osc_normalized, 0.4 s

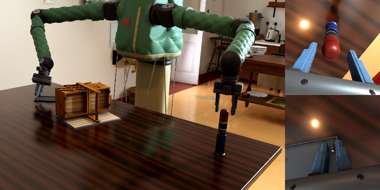R 720 -257 42, 55 28 -79, 64 -75 17, 14. L 650 925 202, 0 0 -100, -26 97 0, 59. Camera 1955 1449 631, -78 -57 -27, -60 80 5

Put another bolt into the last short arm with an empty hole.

[0.001, -0.005, -0.110, -0.003, 0.002, 0.012, 0.78, 0.002, -0.002, 0.000, 0.000, 0.000, -0.001, -0.08]
